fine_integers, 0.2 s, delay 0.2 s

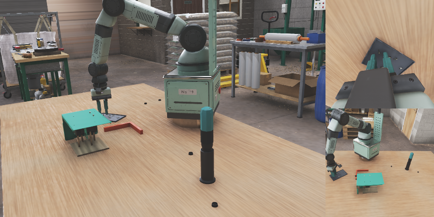R 467 6 25, 0 0 -100, -83 -56 0, 22. Camera -294 1335 479, 30 -91 -29, -95 -30 -5
46694,619,2469,27716,-14759,-46,2205

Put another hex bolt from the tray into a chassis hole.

46706,655,2419,27717,-14750,-48,1805
